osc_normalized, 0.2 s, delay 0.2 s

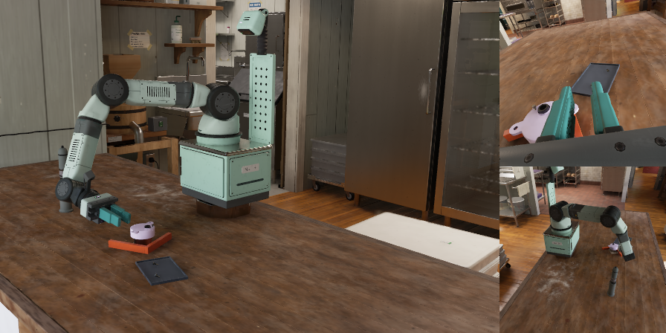R 468 116 97, -18 97 -18, 98 18 0, 24. Camera 1214 1442 597, -66 -71 -23, -74 68 1

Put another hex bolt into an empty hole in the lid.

[-0.012, 0.102, -0.030, -0.306, -0.075, 0.079, 0.48]
